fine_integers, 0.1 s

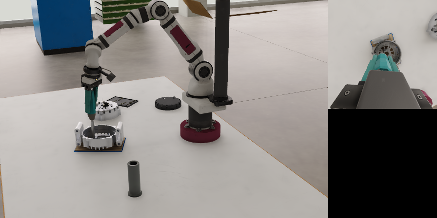R 443 -66 929, 10 -12 -99, -75 -66 0, 31. Camera 748 1583 1561, -32 -87 -36, -93 36 -2
44344,-6599,92944,27976,-12566,2186,3085

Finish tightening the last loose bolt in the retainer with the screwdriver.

44317,-6531,92528,28067,-12626,2177,0
